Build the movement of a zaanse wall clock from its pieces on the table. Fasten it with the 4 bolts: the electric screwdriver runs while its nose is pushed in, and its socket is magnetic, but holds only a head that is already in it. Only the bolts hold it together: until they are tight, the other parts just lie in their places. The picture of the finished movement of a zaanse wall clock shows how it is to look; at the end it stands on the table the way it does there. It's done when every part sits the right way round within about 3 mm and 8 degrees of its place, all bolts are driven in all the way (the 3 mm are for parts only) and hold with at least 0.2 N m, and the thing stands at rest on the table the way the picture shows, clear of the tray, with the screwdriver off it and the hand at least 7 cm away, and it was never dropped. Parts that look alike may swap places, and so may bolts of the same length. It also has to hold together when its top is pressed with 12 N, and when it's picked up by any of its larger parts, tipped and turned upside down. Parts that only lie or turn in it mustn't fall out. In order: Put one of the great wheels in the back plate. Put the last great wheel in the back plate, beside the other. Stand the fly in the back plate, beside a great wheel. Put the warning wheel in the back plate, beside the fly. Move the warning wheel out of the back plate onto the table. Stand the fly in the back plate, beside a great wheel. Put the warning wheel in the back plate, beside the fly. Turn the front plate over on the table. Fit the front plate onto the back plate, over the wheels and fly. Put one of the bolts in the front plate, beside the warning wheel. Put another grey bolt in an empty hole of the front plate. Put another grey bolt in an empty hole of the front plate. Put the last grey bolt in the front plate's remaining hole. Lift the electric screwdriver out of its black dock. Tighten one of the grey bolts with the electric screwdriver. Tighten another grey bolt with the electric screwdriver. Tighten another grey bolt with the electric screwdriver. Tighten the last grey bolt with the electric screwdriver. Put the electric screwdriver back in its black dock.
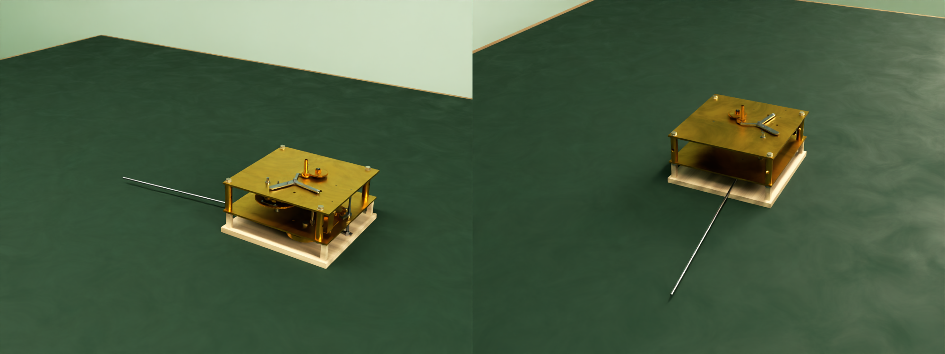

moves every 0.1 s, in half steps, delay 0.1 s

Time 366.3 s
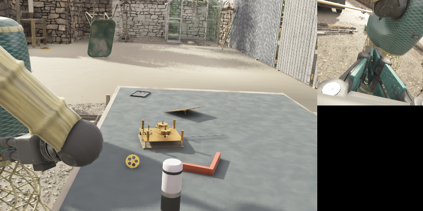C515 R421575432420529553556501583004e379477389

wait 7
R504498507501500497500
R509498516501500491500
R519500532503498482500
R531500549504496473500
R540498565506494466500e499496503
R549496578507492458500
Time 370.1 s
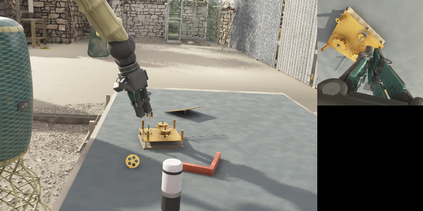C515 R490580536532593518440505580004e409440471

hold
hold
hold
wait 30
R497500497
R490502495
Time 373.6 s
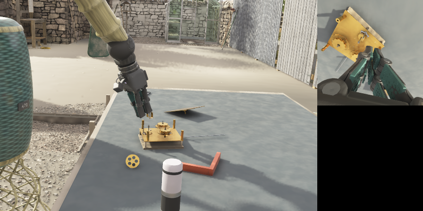C515 R490579536532593518440506580004e408439471

R483508493
R478514490
R477518489
R480522490
R485526492
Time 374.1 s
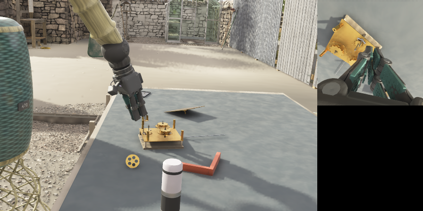C515 R486582534533593518440506580004e406438473

R492524496
R498518501
R498512501
R500506500
R500502500
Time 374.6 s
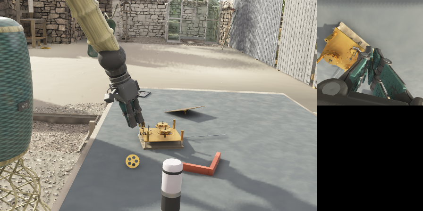C515 R484588533532593518440506580004e408438478

hold
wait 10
R498502501
hold
R500502500
R499504498
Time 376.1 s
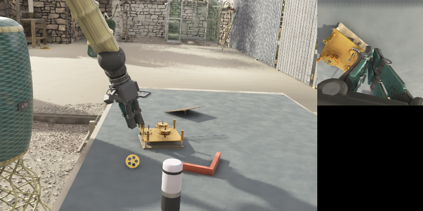C515 R484588533532593518440506580004e408438479

R500504500
R500502500
R500502500
hold
R501502502
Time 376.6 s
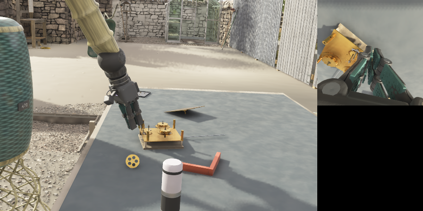C515 R484589533532593518440506580004e408438480

R501504502
hold
R500500500
hold
hold
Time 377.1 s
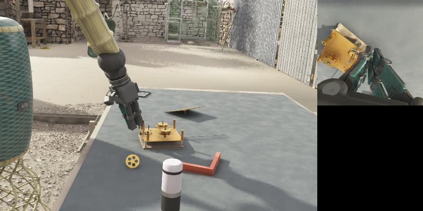C515 R484589533533593518440506580004e409438480

hold
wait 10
R503498501500498500500
R505496503501498502500
hold
hold
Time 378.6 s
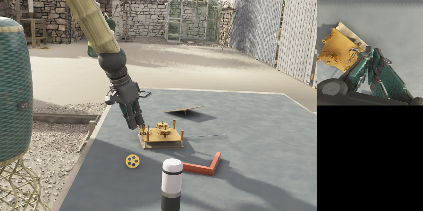C515 R484589533532593518439505579004e409439478

R501498502
hold
hold
hold
hold
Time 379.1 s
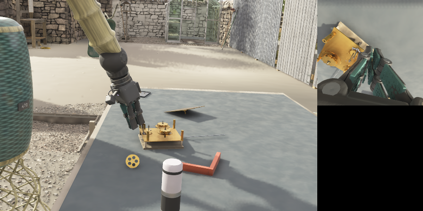C515 R485589533532593519439505579004e410439477

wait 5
R500502500
R500506500501500497500
hold
hold
hold
hold
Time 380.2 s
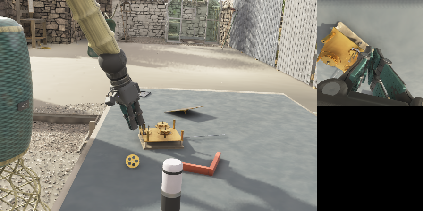C515 R485589533533593519439505579004e409439479

R500502500500500500500
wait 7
R500500500
R501498502498504501500
R501498502498506501500
hold
